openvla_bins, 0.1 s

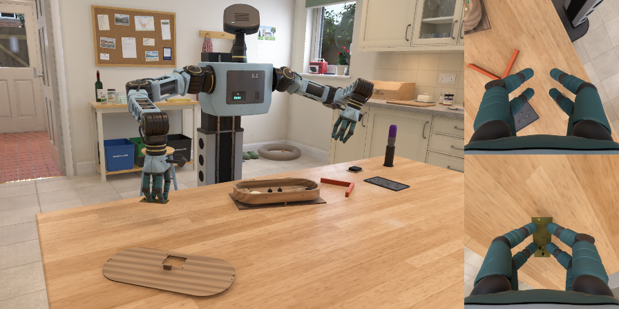R -222 126 1075, -2 97 25, -15 24 -96, 13, tips 19 -14 131, 19 15 131, -19 15 131, -19 -14 131. L 452 -72 1519, -36 90 23, 0 -25 97, 24, tips 18 20 131, 19 -20 131, -19 -20 131, -19 20 131. Base. Camera 1228, 2 -97 -25

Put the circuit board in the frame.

133 126 127 128 121 126 0 128 128 128 128 128 128 128 128 128 128 128 128 128 128 128 128 128 128 55 128 128 128 128 128 128 128 128 128 128 128 128 128 128 128
